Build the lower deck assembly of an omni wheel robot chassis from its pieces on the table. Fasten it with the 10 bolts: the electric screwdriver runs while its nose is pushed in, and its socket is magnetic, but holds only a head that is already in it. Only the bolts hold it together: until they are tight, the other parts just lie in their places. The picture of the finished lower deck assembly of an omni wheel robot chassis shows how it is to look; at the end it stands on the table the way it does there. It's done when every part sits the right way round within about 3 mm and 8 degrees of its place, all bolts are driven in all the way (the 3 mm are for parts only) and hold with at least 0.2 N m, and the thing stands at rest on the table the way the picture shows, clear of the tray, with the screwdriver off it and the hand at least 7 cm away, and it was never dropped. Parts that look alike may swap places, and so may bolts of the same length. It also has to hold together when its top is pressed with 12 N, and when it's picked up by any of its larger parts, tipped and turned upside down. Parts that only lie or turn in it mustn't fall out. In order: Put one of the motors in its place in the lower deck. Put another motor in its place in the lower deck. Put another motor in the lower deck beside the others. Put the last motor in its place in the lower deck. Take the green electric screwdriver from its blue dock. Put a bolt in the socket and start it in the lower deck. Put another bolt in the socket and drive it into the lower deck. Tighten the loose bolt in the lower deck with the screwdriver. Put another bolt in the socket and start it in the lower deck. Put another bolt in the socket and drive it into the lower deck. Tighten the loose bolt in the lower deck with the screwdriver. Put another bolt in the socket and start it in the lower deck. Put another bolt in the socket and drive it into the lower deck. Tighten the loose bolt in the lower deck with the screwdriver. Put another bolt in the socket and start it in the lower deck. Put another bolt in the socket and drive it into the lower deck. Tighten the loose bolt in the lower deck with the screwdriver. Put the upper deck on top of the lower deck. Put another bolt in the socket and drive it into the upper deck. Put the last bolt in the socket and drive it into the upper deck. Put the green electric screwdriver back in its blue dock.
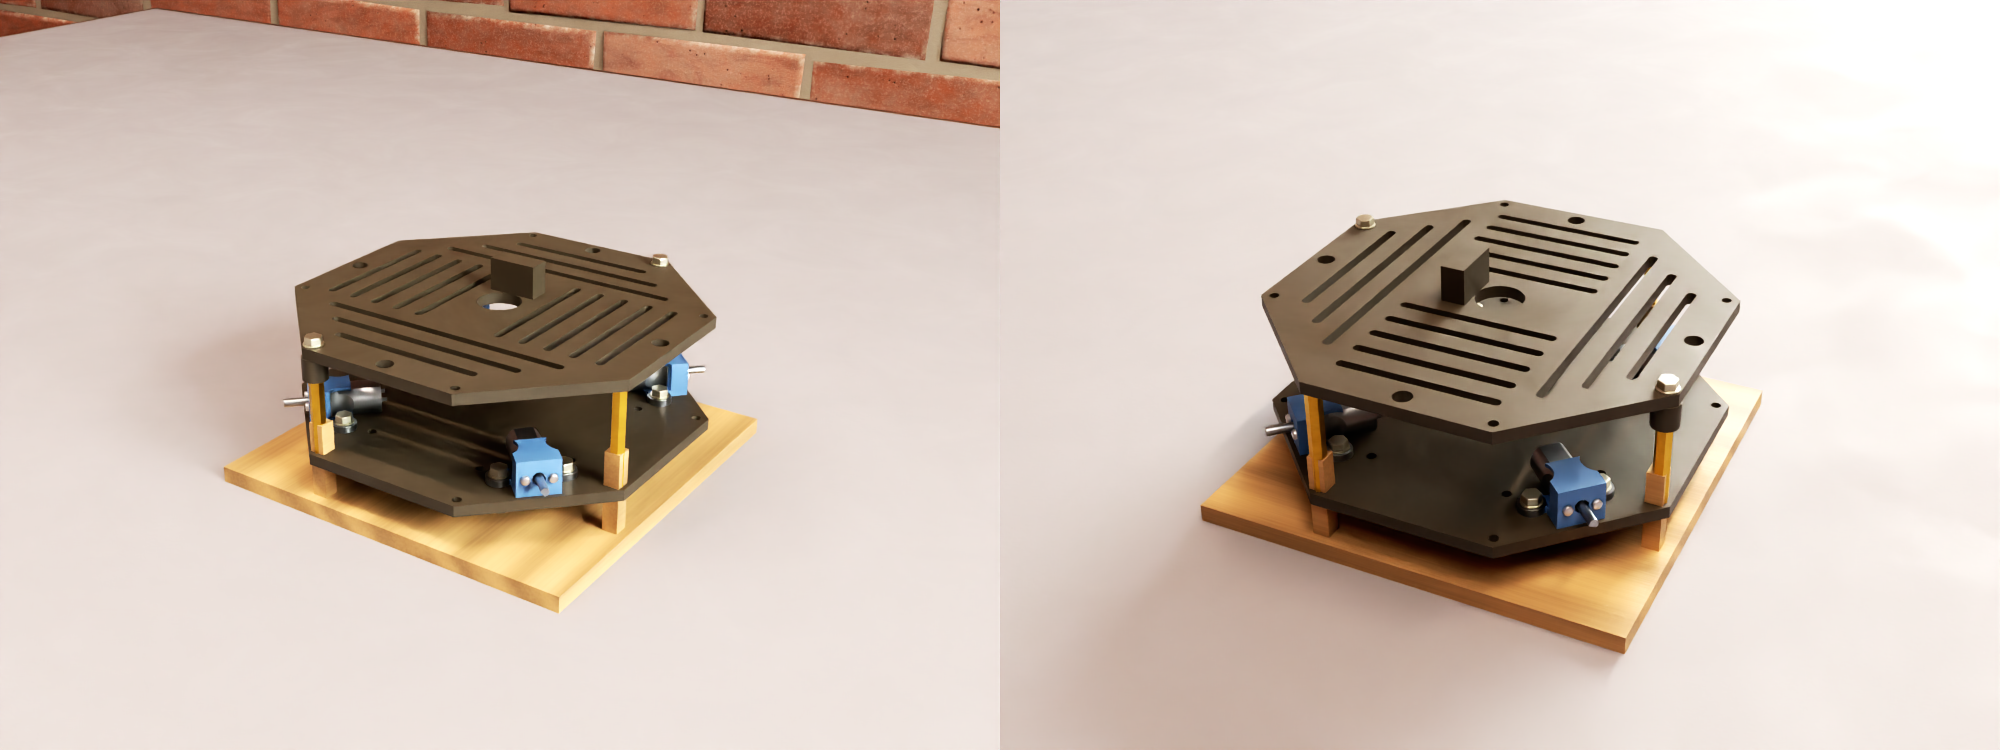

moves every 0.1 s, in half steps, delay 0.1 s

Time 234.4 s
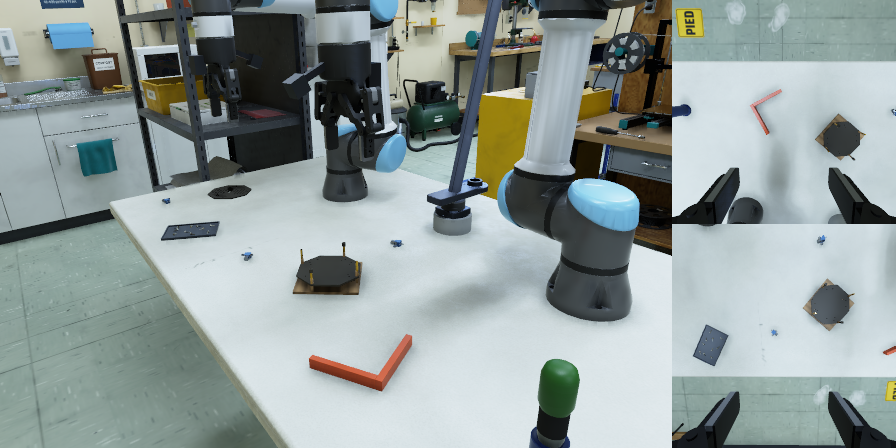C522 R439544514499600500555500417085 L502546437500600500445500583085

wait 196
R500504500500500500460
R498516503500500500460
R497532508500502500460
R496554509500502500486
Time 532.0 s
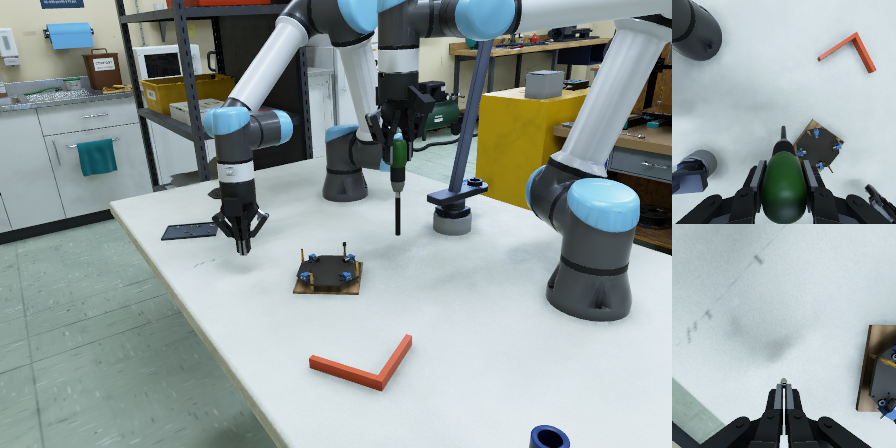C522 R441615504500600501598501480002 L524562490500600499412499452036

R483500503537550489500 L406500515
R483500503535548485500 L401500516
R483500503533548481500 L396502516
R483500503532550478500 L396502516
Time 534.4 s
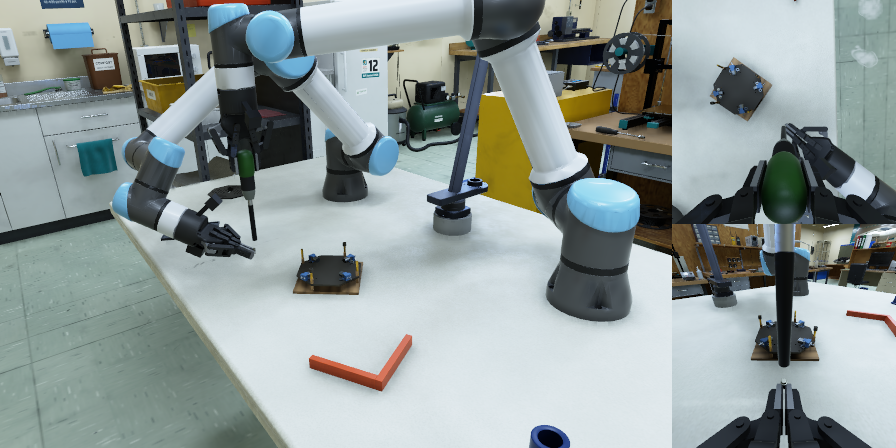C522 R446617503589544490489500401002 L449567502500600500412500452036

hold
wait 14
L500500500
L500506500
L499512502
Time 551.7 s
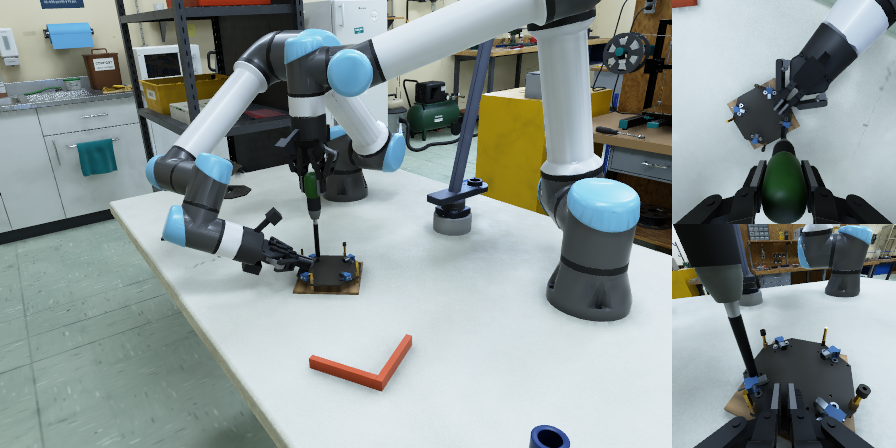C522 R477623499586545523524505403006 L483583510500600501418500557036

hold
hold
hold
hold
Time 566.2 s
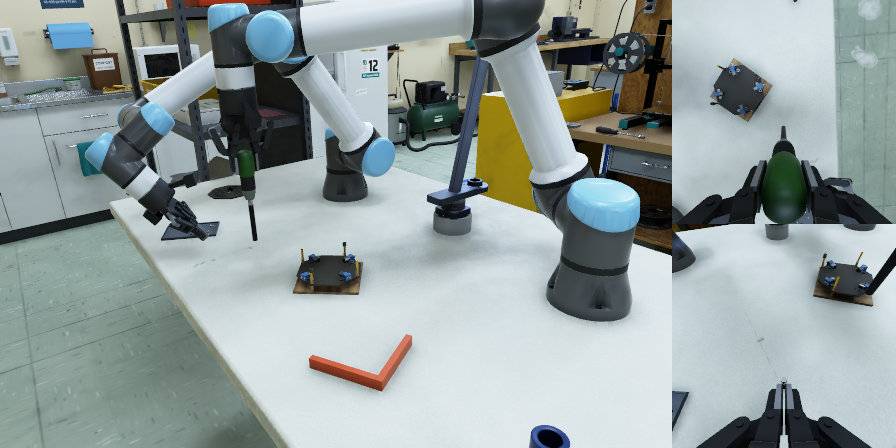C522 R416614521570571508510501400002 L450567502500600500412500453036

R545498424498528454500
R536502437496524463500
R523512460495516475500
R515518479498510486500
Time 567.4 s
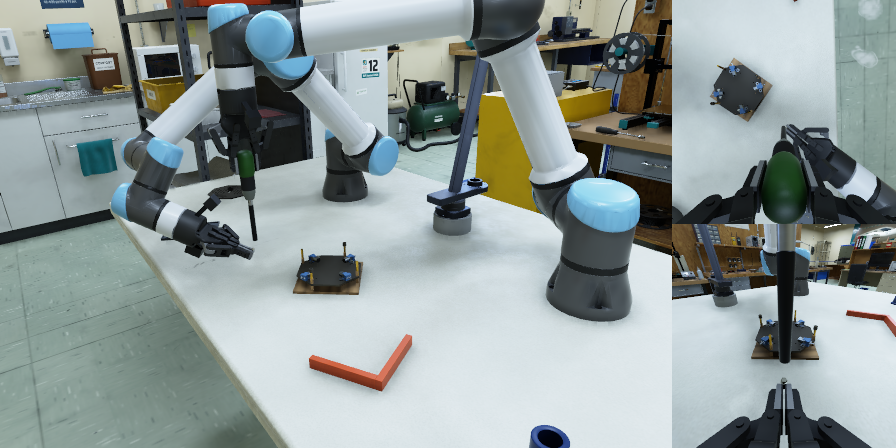C522 R446617503589544490489500401002 L450567502500600500412500453036

hold
hold
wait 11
L500502500
L497508500
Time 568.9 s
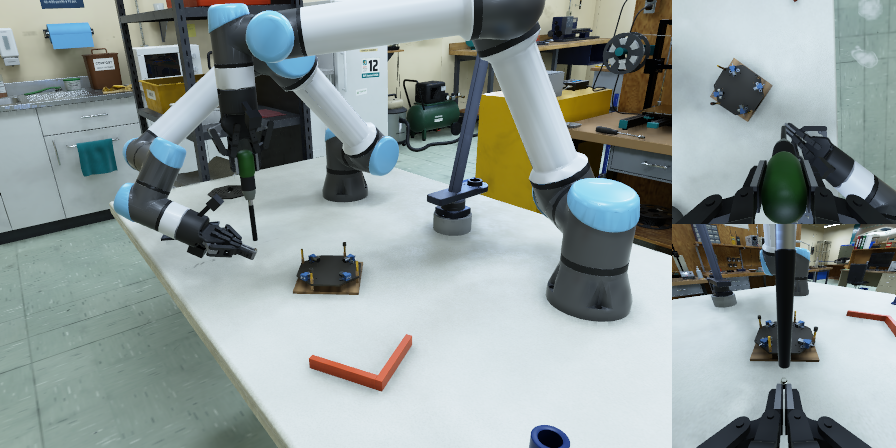C522 R446617502589544490489500401002 L450567502500600500412500453036

L497514500
L499514502
L499512502
L500510500
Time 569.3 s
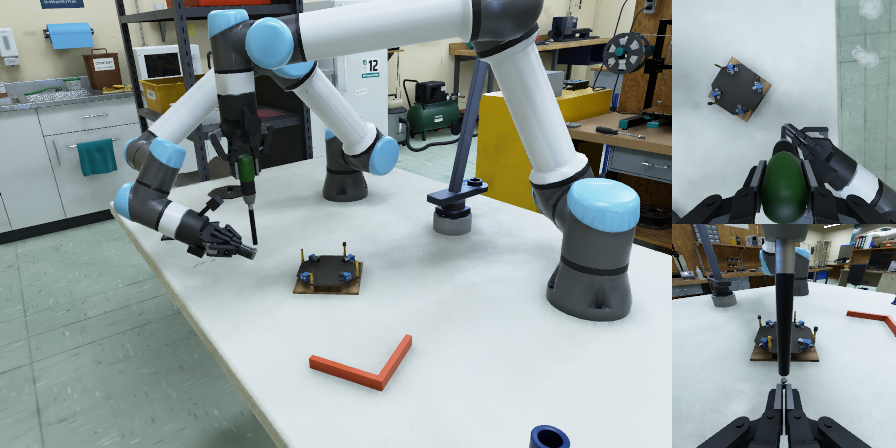C522 R446617502589544490489500401002 L449570502500600500412500453036

L500508500
L500504500
L500502500
hold
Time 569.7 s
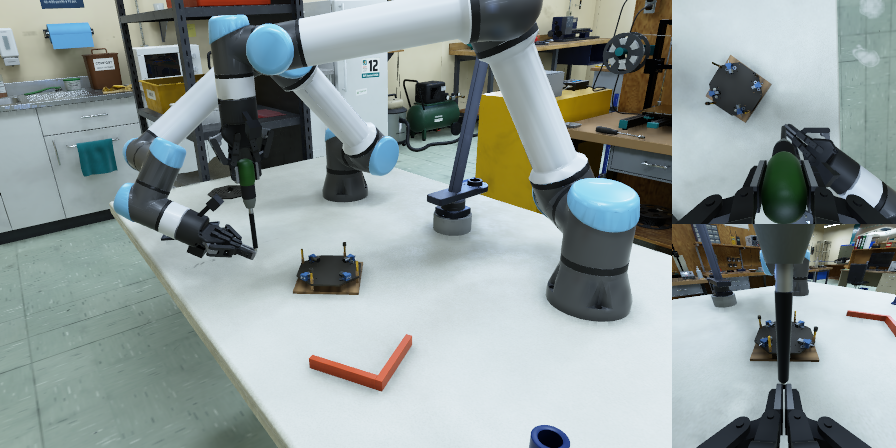C522 R446617502589544490489500401002 L449572502500600500412500453036

L500500500500508500500
L500500500500526500500
L500500500500540500500
L501500498500544500500
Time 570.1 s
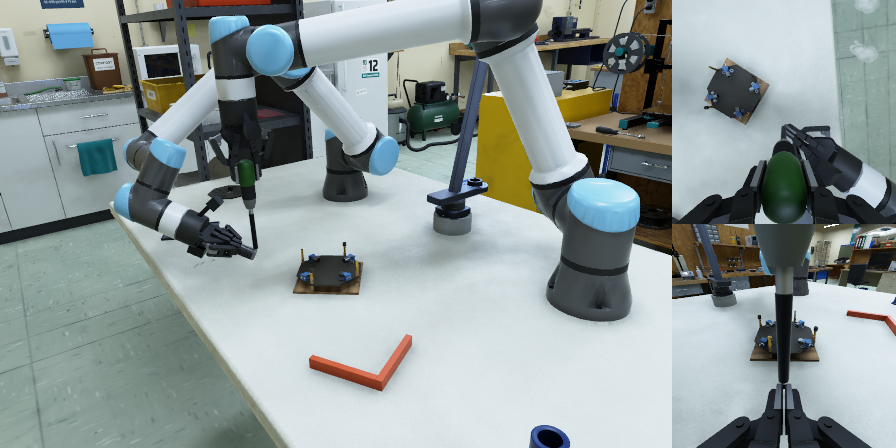C522 R446617502589544490489500401002 L449572502500600500406500465036

L501500498500544500500
L500500500500544500500
L500500500500546500500
L500500500500546500500
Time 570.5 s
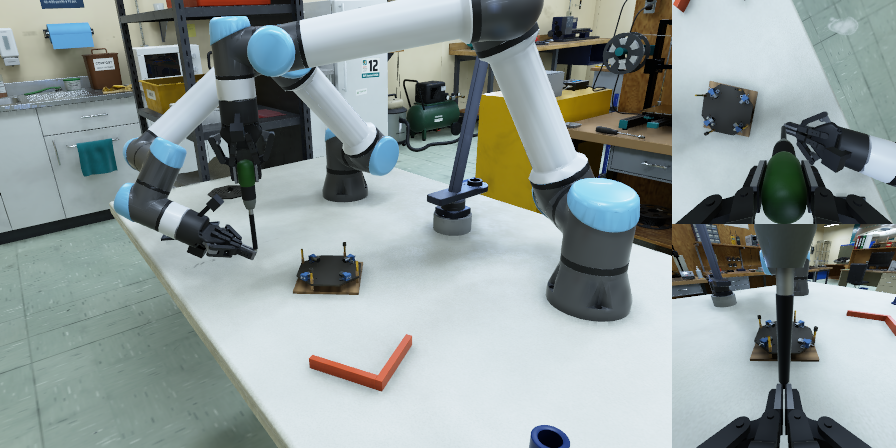C522 R446617502589544490489500401002 L449572502500600500400500503036

L500500500500544500500
L500500500500544500500
L500500500500544500500
L500498500500546500500
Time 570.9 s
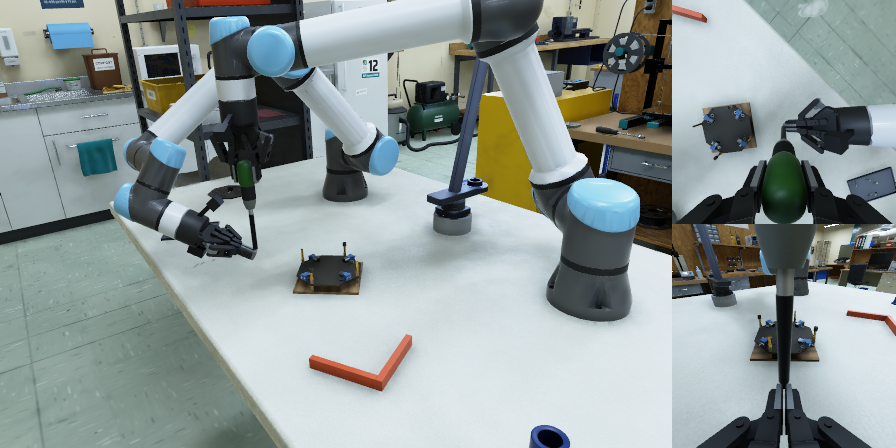C522 R446617502589544490489500401002 L449573502500600500406500533036

L500498500500544500500
L500498500500544500500
L500498500500544500500
L500498500500544500500
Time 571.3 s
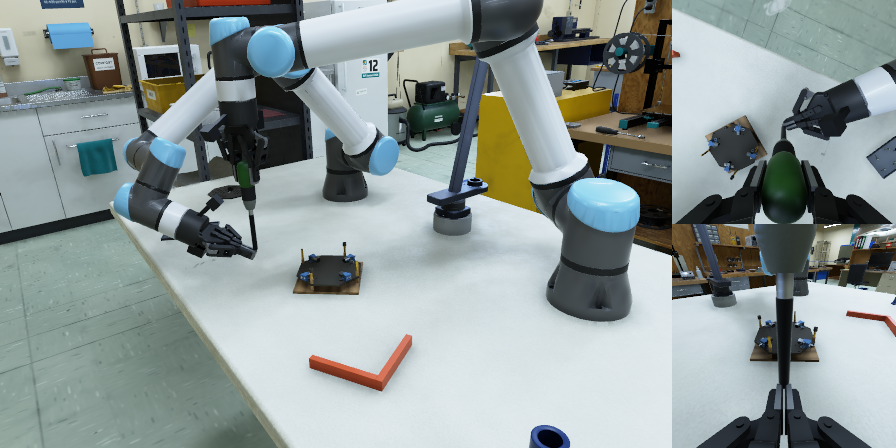C522 R446617502589544490489500401002 L449573502500600501425499566036

L500498500500546500500
L500498500500546500500
L500500500500538500500
hold
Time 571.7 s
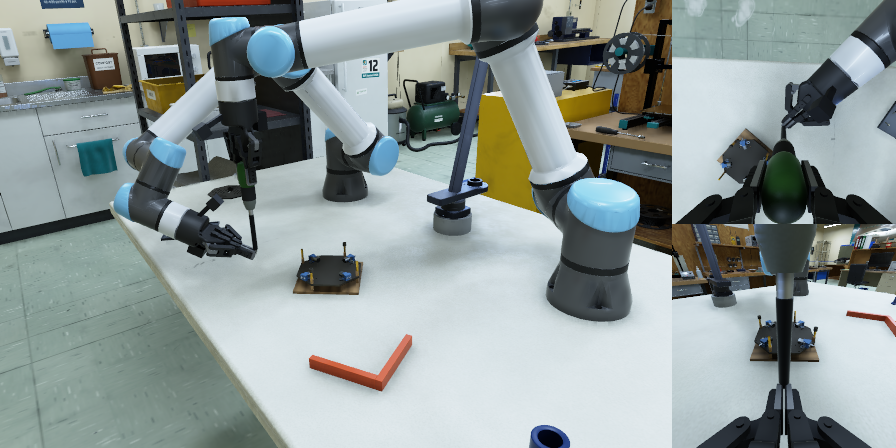C522 R446617502589544490489500401002 L449573502500600501448499586036

L500500500500504500500
hold
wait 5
L500500500500498500500
L500500500500494500500
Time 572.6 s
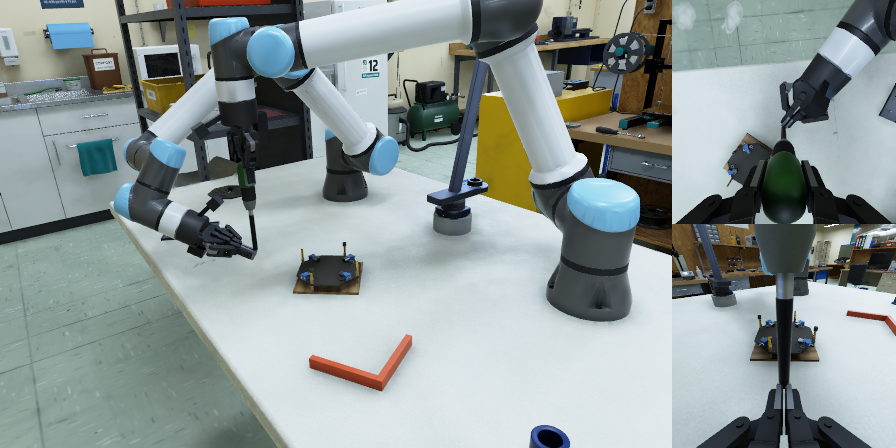C522 R446617502589544490489500401002 L449573502500600501452499588036

L500502500500492500500
L500502500500490500500
L500502500500496500500
L500500500500504500500
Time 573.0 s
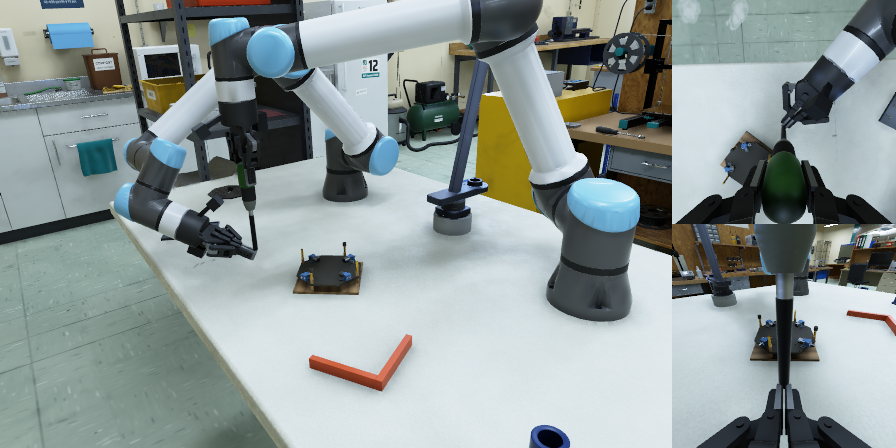C522 R446617502589544490489500401002 L449573502500600501447499585036

hold
L500500500500502500500
hold
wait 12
R500500500500500500514
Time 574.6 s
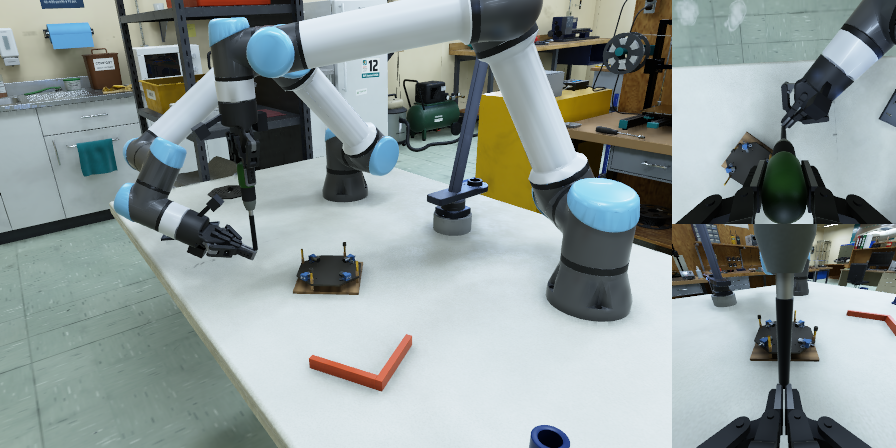C522 R446617502589544490489500401002 L449573502500600501449499586036

hold
L500494500
R500500500500500500488 L500482500
L507476500500498500500
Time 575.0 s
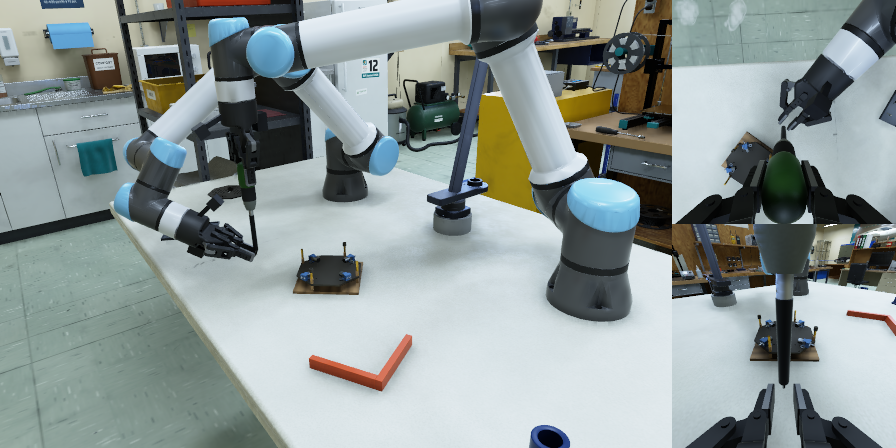C522 R446617502589544490489500401009 L449572502500600501449500586036

L518480503500494500500
R506498499500496500500 L534490507500486500500
R515498493503490500500 L554500510500478500500
R527496485504480501500 L570506512500470500500
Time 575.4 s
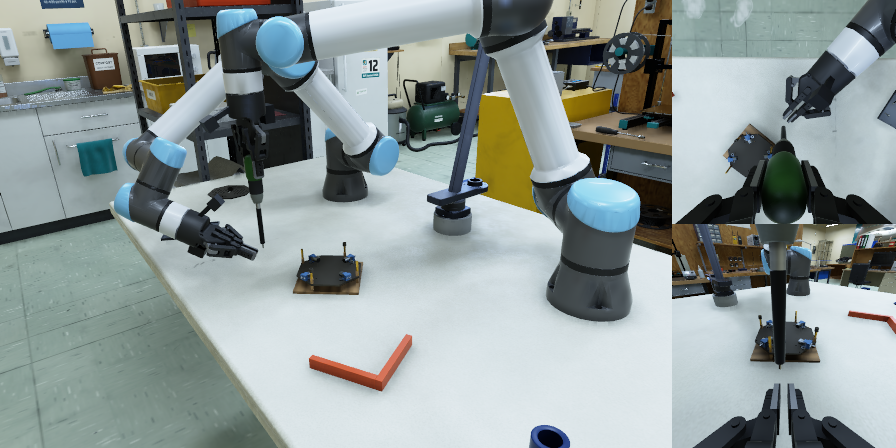C522 R448617501590544496495501400007 L459570504500600501438499578036

R543494476503470502500 L580508514500466500500
R558494472505464503500 L580508514500466500500
R570496476505464503500 L572508511500470500500
R575502486504472501500 L558516508499476497500
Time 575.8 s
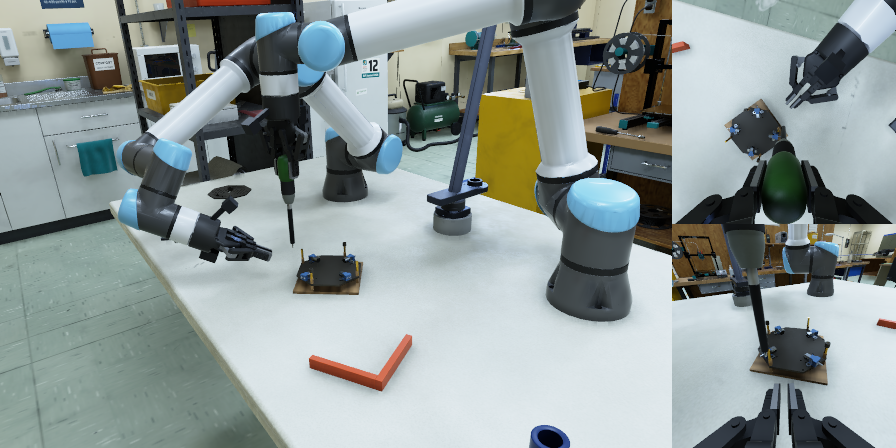C522 R459616497587546517517504402007 L474572506499600501422499563036

R575510501503486499500 L535528505499486497500
R568520511 L518534503500492500500
R557524513 L507530500
R538526509 L503520500500500500500
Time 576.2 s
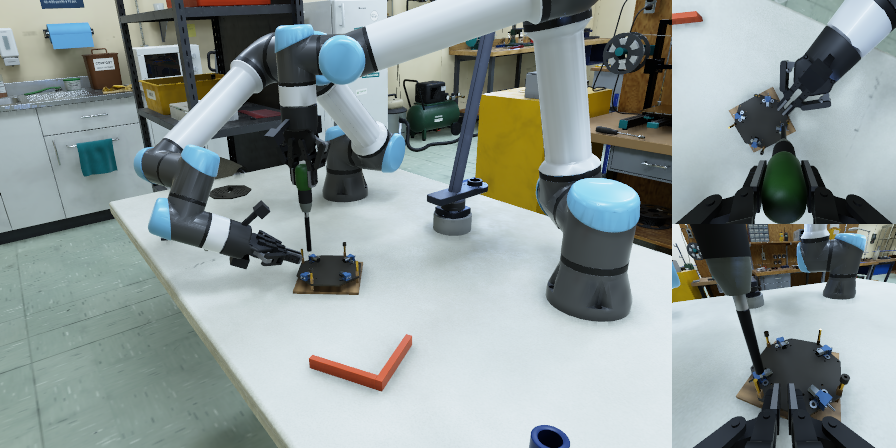C522 R474619498586546524524505403007 L479579507499600500417499556036

R521522505499500502500 L500510500
R508516503
R502512501
R500512500
